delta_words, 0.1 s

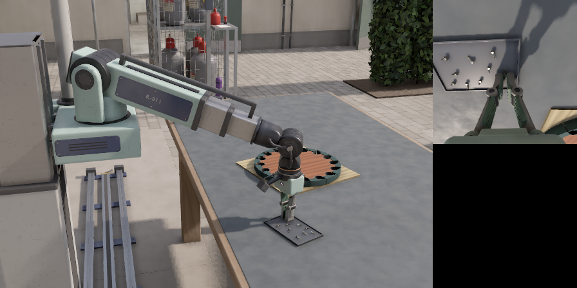R 205 710 1232, 1 100 0, -54 0 84, 6. Base. Camera 728, 0 37 93, 100 1 0

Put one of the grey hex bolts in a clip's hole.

R up 10 away 2 tipaway 0 close 6 B500500500
